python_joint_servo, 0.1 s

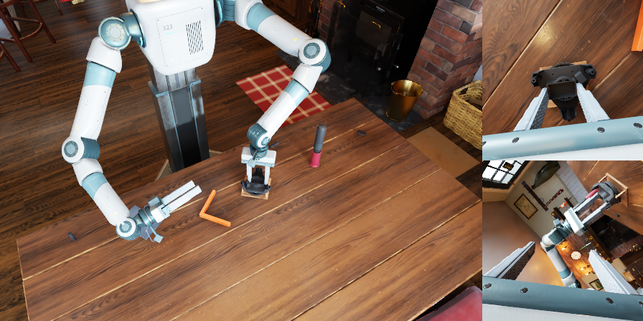R joints 34 41 -48 64 -24 84 29, 577 -202 228, -7 98 17, -75 6 -65, 114. L joints 86 18 -126 96 79 -53 43, 552 83 63, 1 0 -100, -65 -76 -1, 58. Torso joints 826. Base. Camera 1318 -409 1220, -58 31 -75, 49 87 -2
right.servo_j([0.588, 0.707, -0.834, 1.114, -0.418, 1.473, 0.504])
right.gripper.move(0.114)
left.servo_j([1.494, 0.308, -2.206, 1.682, 1.380, -0.928, 0.756])
left.gripper.move(0.058)
torso.move(0.826)
base.move(0.000, 0.000, 0.000)

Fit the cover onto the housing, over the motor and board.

left.servo_j([1.494, 0.308, -2.206, 1.682, 1.381, -0.928, 0.756])
left.gripper.move(0.048)
